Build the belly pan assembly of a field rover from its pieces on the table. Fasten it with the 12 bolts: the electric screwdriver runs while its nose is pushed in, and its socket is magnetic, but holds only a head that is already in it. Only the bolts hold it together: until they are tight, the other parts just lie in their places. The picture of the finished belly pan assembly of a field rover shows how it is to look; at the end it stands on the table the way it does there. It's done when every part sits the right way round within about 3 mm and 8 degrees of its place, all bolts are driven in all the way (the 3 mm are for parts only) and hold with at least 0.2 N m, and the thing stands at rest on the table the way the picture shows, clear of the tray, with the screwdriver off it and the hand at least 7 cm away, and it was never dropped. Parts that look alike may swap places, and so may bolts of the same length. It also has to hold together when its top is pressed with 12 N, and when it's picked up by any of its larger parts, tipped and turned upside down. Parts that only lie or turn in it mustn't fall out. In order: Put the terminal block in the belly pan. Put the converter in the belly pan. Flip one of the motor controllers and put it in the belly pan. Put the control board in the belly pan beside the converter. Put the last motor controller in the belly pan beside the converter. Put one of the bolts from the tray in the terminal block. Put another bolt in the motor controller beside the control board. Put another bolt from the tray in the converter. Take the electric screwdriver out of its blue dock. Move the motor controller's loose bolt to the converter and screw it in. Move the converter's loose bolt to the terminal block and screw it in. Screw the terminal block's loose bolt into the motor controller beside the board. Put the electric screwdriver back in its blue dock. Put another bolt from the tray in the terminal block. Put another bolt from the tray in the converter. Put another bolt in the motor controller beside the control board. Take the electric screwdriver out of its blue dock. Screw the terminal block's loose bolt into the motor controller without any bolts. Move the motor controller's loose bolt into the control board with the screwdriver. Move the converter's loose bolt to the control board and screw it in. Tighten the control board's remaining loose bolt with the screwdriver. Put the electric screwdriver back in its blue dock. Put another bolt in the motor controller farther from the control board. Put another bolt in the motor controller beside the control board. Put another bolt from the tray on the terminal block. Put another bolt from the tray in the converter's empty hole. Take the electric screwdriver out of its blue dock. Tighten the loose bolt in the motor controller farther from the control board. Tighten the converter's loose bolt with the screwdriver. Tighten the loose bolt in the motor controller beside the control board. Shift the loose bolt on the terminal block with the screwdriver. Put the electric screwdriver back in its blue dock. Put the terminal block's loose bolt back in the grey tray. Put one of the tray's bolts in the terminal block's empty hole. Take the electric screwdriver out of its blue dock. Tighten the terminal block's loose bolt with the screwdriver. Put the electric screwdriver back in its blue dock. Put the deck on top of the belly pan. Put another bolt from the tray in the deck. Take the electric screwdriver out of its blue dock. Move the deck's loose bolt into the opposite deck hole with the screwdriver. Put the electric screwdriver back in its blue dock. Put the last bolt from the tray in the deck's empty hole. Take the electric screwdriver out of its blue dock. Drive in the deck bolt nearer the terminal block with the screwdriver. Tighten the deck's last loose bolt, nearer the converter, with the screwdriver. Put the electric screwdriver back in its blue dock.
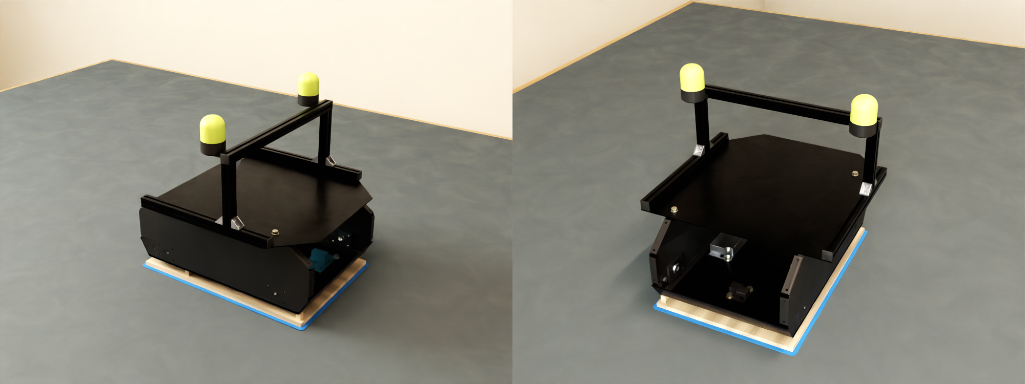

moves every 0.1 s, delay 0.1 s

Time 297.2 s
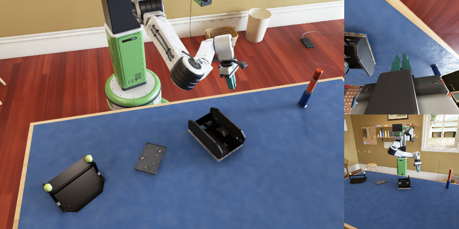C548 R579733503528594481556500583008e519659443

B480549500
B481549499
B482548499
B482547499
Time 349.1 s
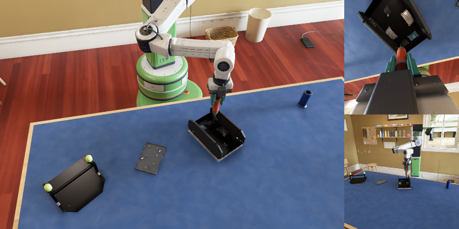C548 R553722464499600500401499489030e478667506

hold
hold
R500500500
hold
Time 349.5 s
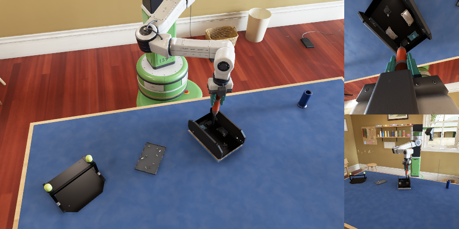C548 R553722464499600500401500489030e478667506

hold
hold
R499499500
R499498500
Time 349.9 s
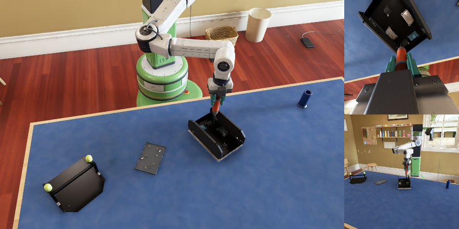C548 R553722464499600500401499489030e478666506

R500498500
R501498500
hold
hold
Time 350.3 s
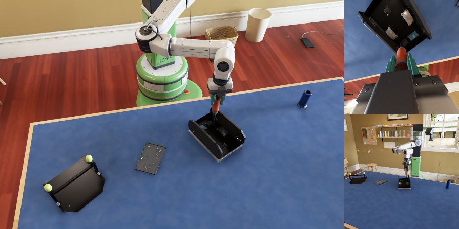C548 R553722464500600500401500489030e478666506

R500499500
R500500499
hold
R500500500
hold
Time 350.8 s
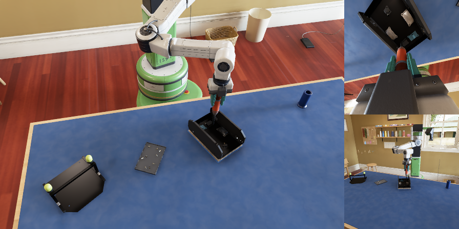C548 R553722463499600501401500489030e478666505

hold
hold
hold
hold
hold
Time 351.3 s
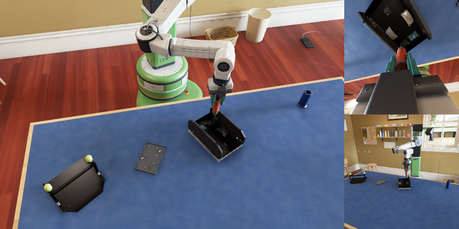C548 R553722463499600501401500489030e478667506

hold
hold
hold
hold
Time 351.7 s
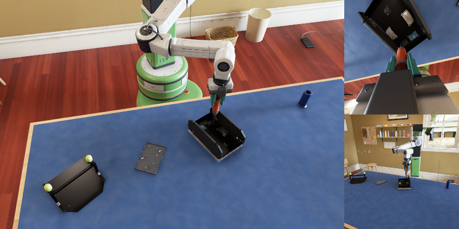C548 R553722463499600501401500489030e478667506

hold
hold
hold
hold
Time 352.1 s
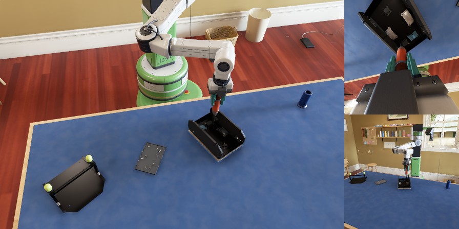C548 R553722463499600501401500489030e478667506

hold
hold
hold
hold
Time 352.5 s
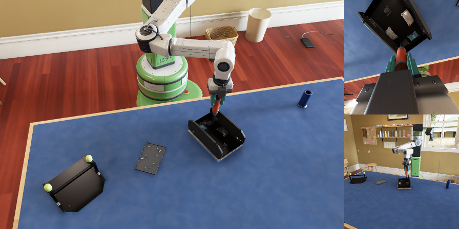C548 R553722463499600501401500489030e478667506

hold
hold
R499499500
R500498500
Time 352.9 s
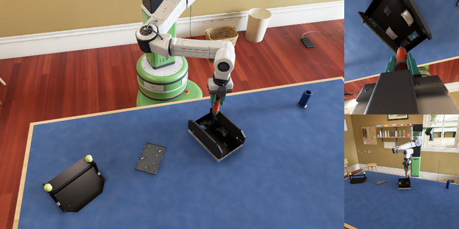C548 R553722463499600501401500489030e478667506

R501498501
hold
hold
R500500500
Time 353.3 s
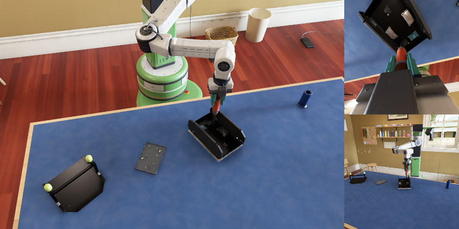C548 R553722464499600500401500489030e478667506

Re499498500
R500500500
hold
hold
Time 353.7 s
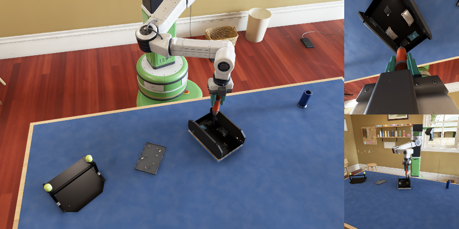C548 R553722464499600500401500489030e478666505

hold
hold
hold
hold
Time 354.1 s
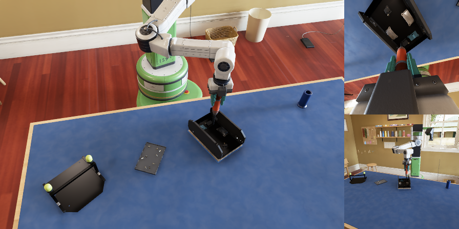C548 R553722464499600500401499489030e478666505

hold
hold
hold
hold
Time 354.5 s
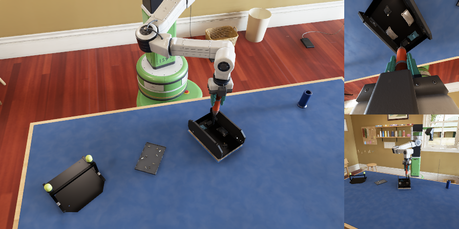C548 R553722464499600500401499489030e478666505

hold
R499499500
R500498500
R500498501
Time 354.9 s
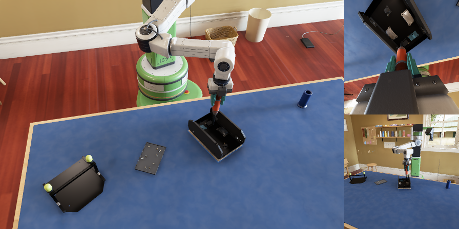C548 R553722464500600500401500489030e478666505

hold
R500499500
hold
R500500500
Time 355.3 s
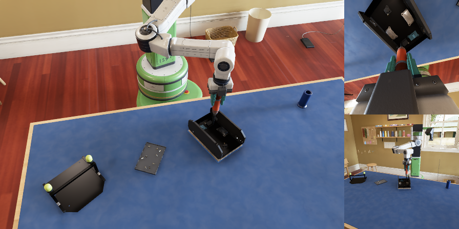C548 R553722464499600500401500489030e478666506

hold
R500500500500500499500
hold
hold
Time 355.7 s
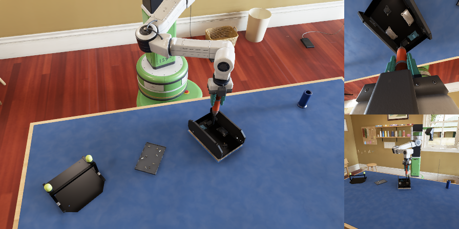C548 R553722464500600501401500489030e478666506

hold
hold
hold
hold
